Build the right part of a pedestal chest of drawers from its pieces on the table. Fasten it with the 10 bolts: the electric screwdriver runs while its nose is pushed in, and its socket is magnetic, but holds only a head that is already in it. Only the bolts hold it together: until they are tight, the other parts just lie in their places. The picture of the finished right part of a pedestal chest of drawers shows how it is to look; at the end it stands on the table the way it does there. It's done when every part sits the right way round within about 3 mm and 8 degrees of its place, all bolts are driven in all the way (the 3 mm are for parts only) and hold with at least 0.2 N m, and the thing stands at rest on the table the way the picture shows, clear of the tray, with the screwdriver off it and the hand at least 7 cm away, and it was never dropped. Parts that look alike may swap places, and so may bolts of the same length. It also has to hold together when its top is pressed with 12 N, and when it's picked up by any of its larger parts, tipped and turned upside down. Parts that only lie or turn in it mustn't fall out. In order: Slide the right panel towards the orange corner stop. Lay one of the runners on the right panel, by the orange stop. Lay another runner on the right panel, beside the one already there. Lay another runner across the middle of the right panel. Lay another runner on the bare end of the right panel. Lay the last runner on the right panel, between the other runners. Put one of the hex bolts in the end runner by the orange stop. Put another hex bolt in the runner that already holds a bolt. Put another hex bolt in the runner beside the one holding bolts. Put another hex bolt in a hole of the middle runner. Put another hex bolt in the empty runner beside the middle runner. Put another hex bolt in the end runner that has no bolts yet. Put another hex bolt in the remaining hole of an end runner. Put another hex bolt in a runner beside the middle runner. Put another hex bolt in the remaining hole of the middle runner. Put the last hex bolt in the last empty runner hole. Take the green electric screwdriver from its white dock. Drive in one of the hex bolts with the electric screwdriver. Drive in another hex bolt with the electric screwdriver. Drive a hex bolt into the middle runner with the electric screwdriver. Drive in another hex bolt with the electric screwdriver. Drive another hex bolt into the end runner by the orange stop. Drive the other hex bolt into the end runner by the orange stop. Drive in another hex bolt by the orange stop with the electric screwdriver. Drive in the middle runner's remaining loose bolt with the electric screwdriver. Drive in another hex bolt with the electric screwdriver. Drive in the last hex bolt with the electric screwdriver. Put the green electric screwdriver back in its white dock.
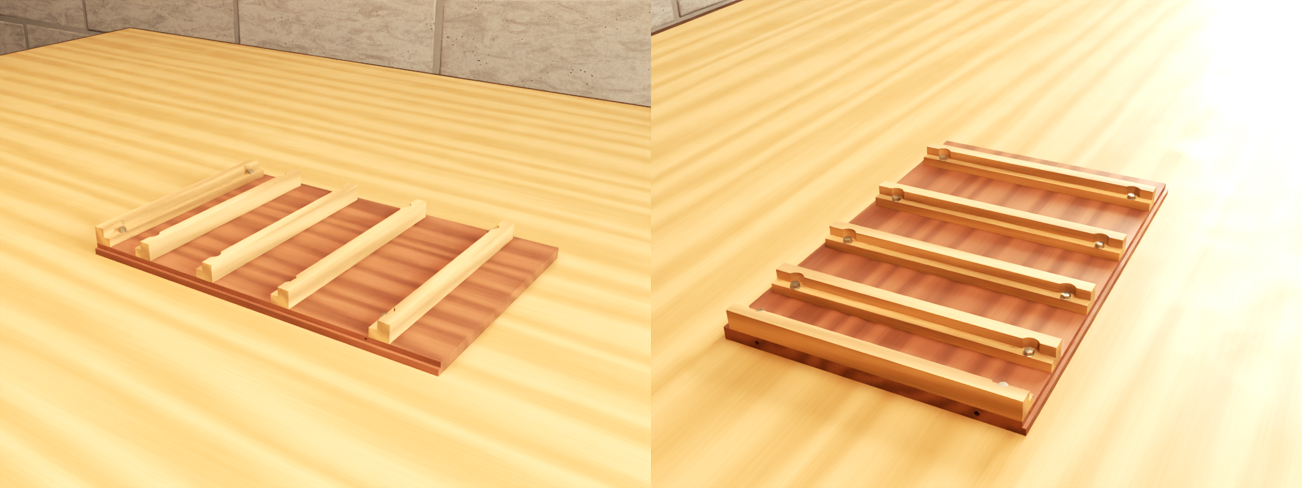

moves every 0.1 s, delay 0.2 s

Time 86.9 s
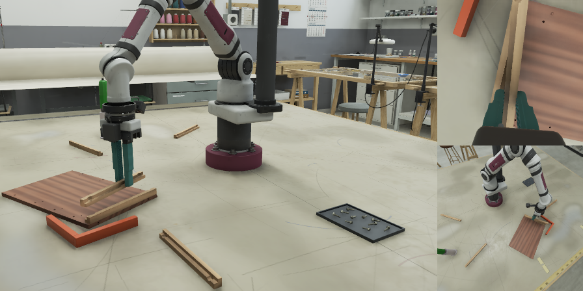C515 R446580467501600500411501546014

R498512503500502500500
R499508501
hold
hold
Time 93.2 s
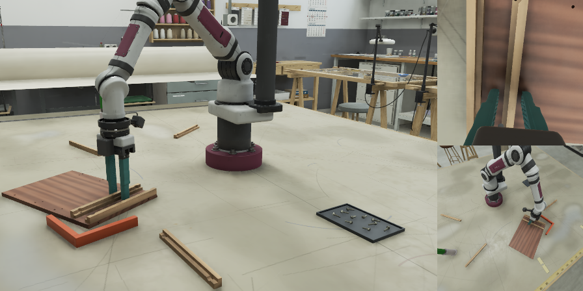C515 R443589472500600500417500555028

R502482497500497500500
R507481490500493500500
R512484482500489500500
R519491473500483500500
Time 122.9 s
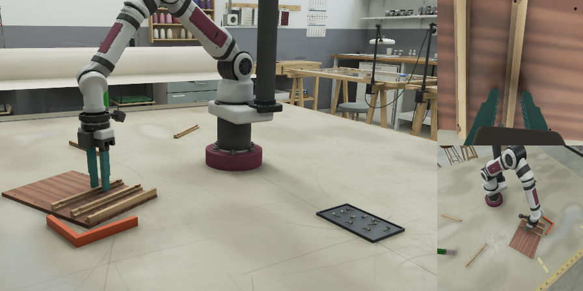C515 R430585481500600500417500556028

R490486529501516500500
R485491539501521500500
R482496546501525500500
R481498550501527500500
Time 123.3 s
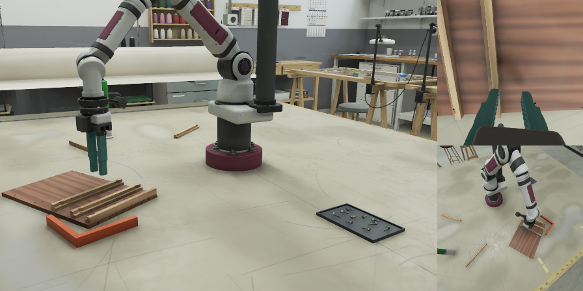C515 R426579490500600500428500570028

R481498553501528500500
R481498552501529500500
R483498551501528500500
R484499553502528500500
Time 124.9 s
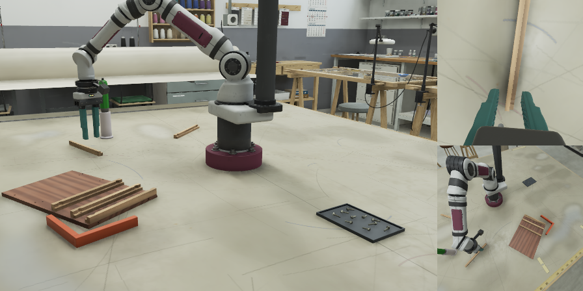C515 R397580573500600500569500572028

hold
R500500500501500500500
hold
hold
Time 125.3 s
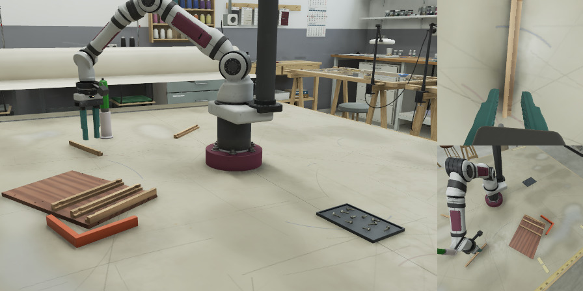C515 R397580574500600500570500571028

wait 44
R499501501
R496502503502500498500
R492504507504499496500
R488506511505499494500
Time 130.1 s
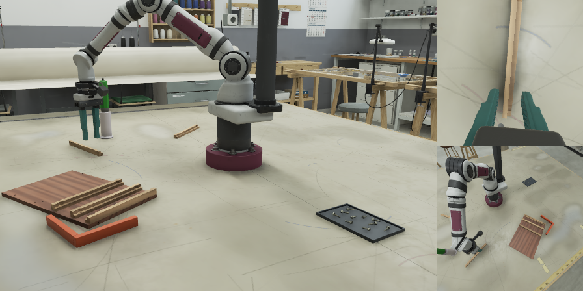C515 R397581574500600501570500571028

R486509512506499494500
R486512511507500494500
R489513508506500495500
R493514506504500498500
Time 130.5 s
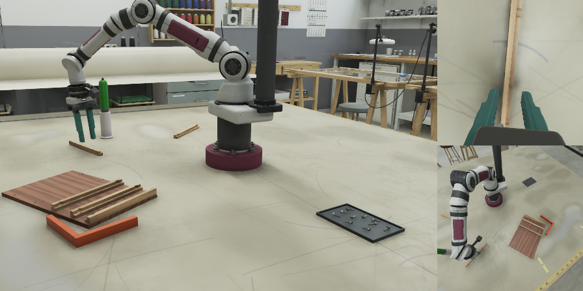C515 R391584579509599509569487571028

R496512504502500500500
R498508501501500500500
R498504500
R497501499
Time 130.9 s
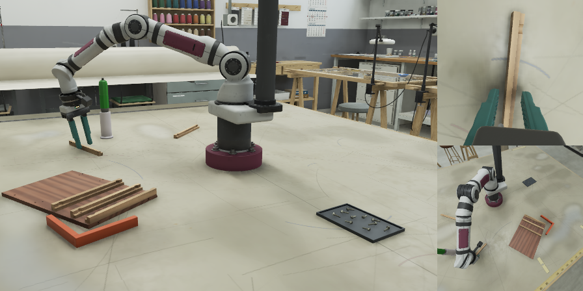C515 R389589581513598514568481570028

R496500496
R494499493
R492498492
R490497490
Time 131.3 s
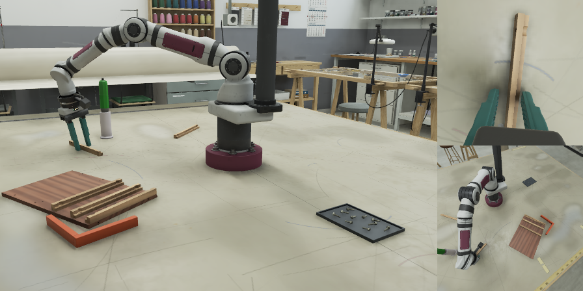C515 R387590580513598514568481570028

R489496490
R490496490
R493495491
R497495493499500502500
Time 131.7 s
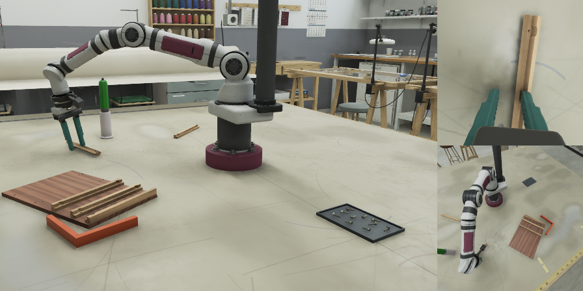C515 R383589576513598514568480570028

R502494495497499503500
R509493496495499504500
R515493497493500506500
R519494497493500507500
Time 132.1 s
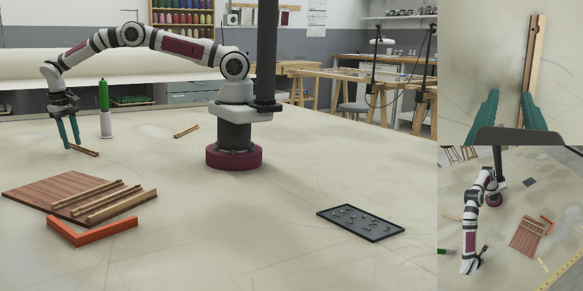C515 R382586573511599512568484571028

R518495497494501506500
R514496499495501504500
R509498499
hold
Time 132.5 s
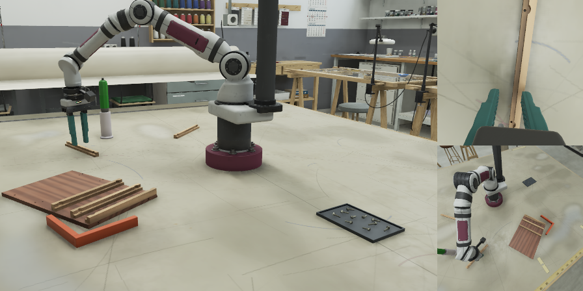C515 R389584571501600503569497572028

R501500500
hold
hold
hold
hold
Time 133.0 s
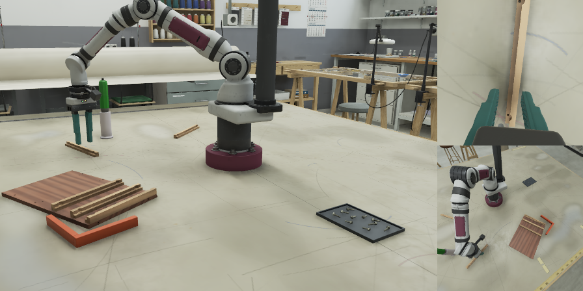C515 R392583571500600501570500572028

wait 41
R500500501
R499502502
R499506503
R500510504
R501512504
R500512502
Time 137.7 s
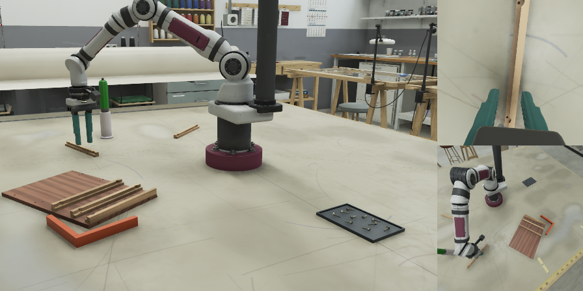C515 R391584572500600501570500572028

R500512501
R500509500
R499505500
hold
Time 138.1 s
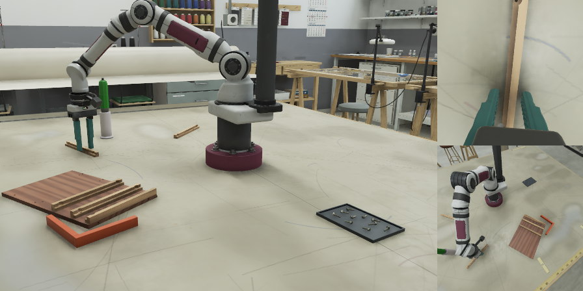C515 R392590573500600501570499572028

hold
R500500500500500500472
hold
hold
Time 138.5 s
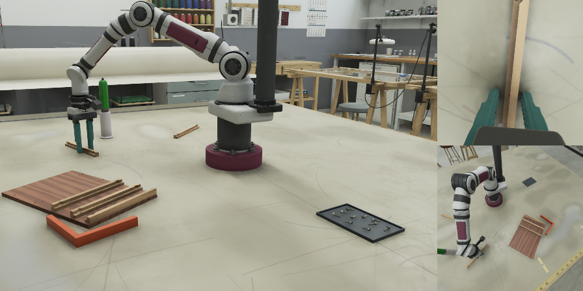C515 R391591573500600501570500572028

hold
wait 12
R500499500
R501495500
R501490500
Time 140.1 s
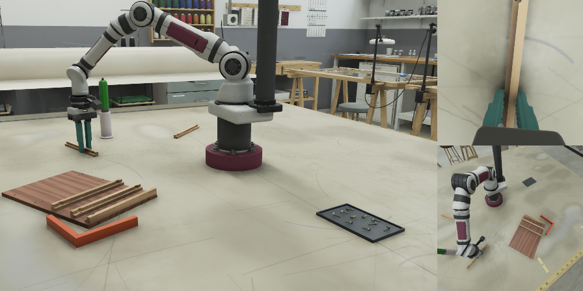C515 R391591573500600501570499572014

R500484498500498500500
R499480493500494500500
R500481482500488500500
R502485471500481500500
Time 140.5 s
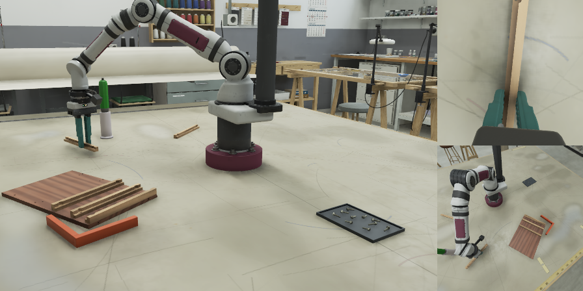C515 R391586572500600501568500574014

R502490460500473499500
R502495453499467499500
R505497450499464499500
R506498449499464500500
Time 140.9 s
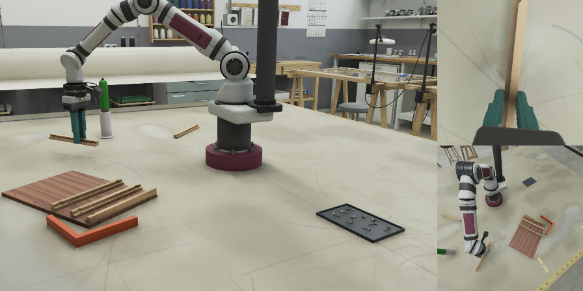C515 R392580558500600501540499592014

R506498448499464500500
R505499448499464499500
R505500447499463499500
R504501447499463500500
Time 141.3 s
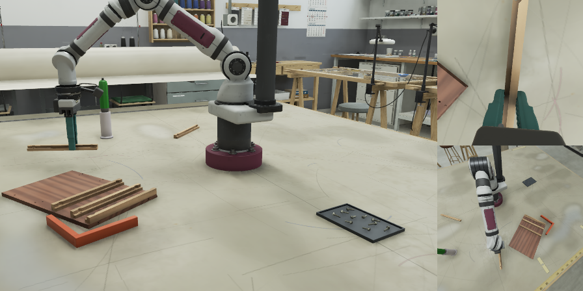C515 R395579536499600501486499599014

R503501449499464500500
R502501452499466499500
R502505459498472500500
R504510468498479500500
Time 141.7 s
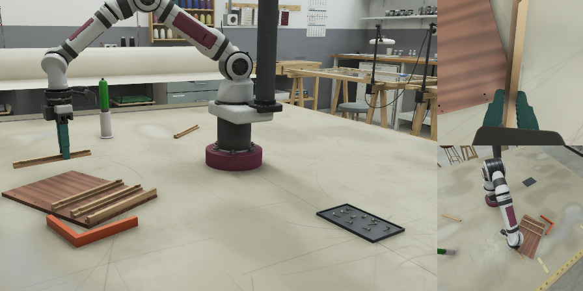C515 R397579514500600501436499577014

R503514480499487500500
R501516490499493500500
R500513497
R500508499
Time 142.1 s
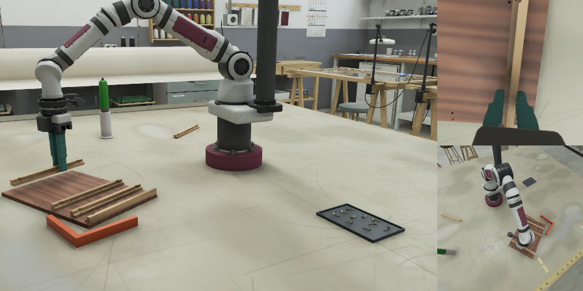C515 R398584502500600501418500557014

hold
R500501500
hold
hold
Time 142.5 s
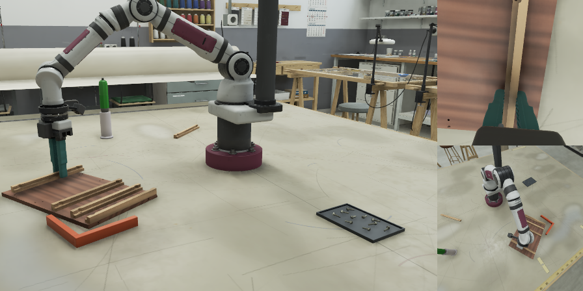C515 R398587501500600500417500556014

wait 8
R500501500500499500500
R501502499
R501504499
R500505500
R500504500
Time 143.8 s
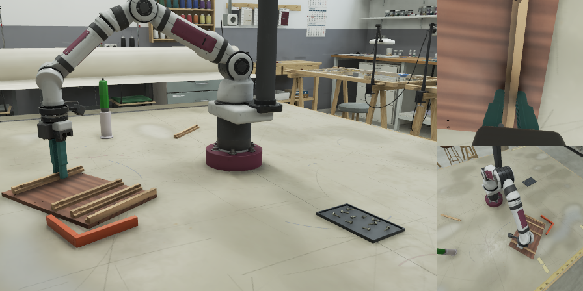C515 R398588501500600500416500555014

R500502500
R500502500
hold
hold
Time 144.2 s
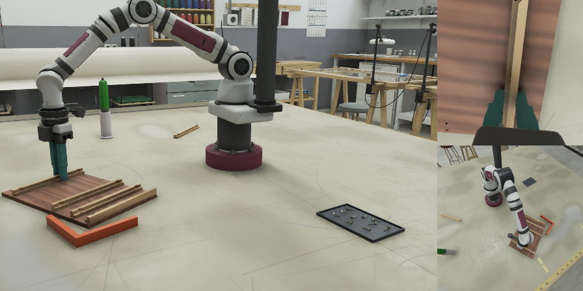C515 R398589501500600499417500555014

hold
R500501501501499500500
hold
hold
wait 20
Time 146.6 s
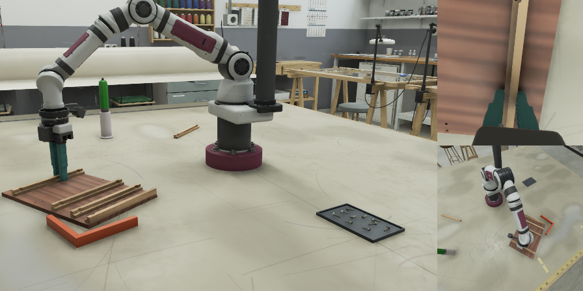C515 R398589501500600500416500555014

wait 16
R499501500500500500514
hold
hold
hold
R500499500
R500495501
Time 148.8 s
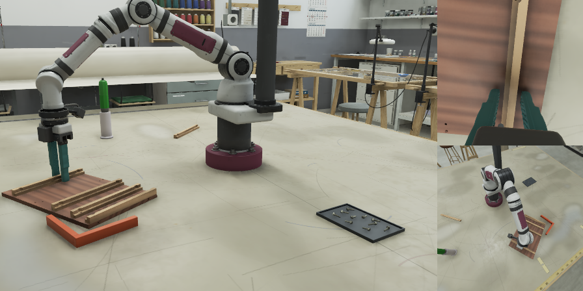C515 R398589501501600500416501555028

R500489502
R500483503501501500500
R501481508501504500500
R502482518500508500500
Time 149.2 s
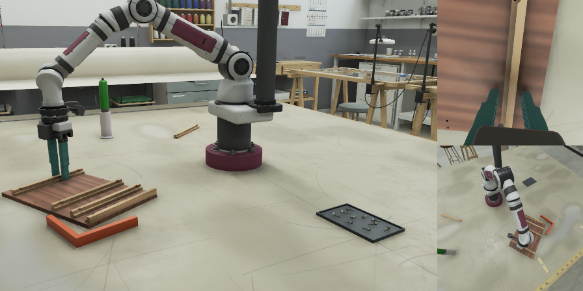C515 R398587501500600500416500555028

R503485529500513500500
R504492540500519500500
R506498548501524499500
R509499551501526499500
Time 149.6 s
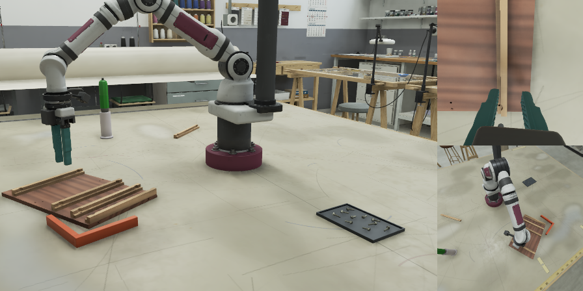C515 R399579509500600500424500564028

R511500552501526500500
R512500552501527500500
R514500550501528499500
R518500548501528499500
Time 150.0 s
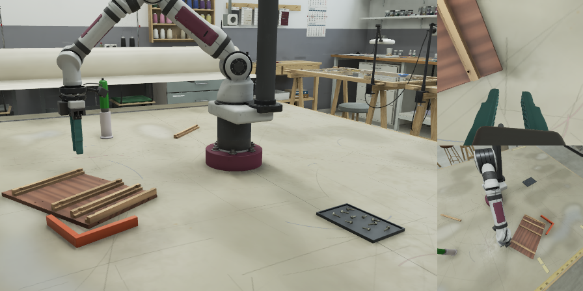C515 R402578530499600500452500588028

R521500548501529499500
R522500548501530499500
R522499548501531499500
R523500547501532499500
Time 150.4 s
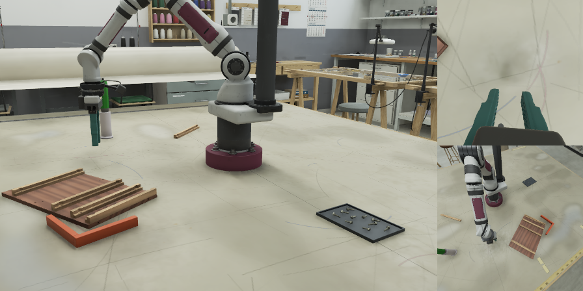C515 R410578554499600499499501600028

R525501546502533499500
R529501544502533499500
R533500543501534499500
R533500543501535499500
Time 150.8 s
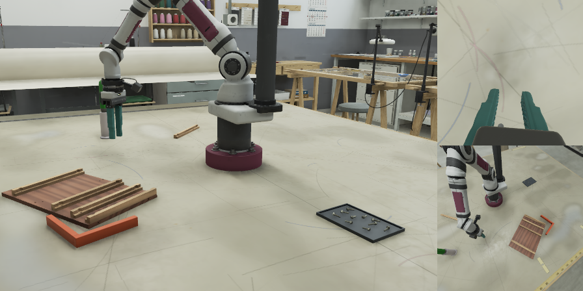C515 R419578572499600499540501592028

R533501543501535499500
R535501542501535499500
R538500540501536499500
R538500538501536499500
